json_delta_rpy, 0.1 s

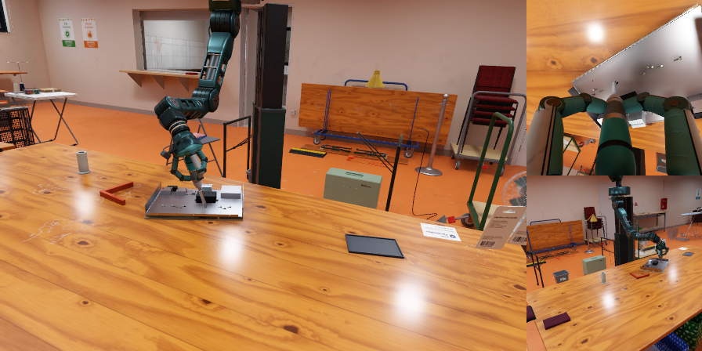R 206 472 116, -27 4 -96, 34 -93 -14, 24, tips 0 -20 136, 19 11 136, -16 9 136. Base. Camera 199 1485 494, -19 -92 -34, -98 19 5

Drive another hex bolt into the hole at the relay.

{"arm": {"grip": 0.06}}
